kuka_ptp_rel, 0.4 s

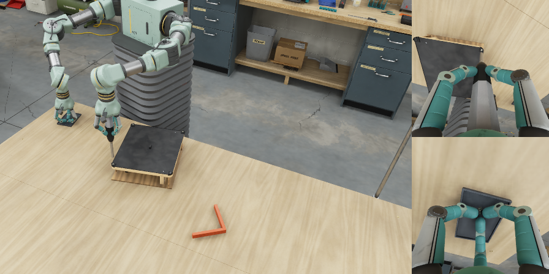R joints 80 20 -119 80 -113 66 -57, 517 -121 4, 0 0 -100, 22 -98 0, 10, tips 0 -13 132, 11 7 133, -12 7 133. L joints 98 36 -105 51 -112 104 -39, 635 373 265, 1 1 -100, 94 -35 0, 22, tips 0 18 145, 12 -8 146, -20 -13 146. Torso joints 413. Base. Camera 1358 1321 1162, -65 -45 -61, -61 79 8

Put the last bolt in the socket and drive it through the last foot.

R: GRIP(0.2)
R: SET_thumb({thumb_x 0.0, thumb_y 6.8, thumb_z 0.0})
R: SET_index({index_x -6.0, index_y -3.3, index_z -0.8})
R: SET_middle({middle_x 6.3, middle_y -3.7, middle_z -0.8})
L: GRIP(6.7)
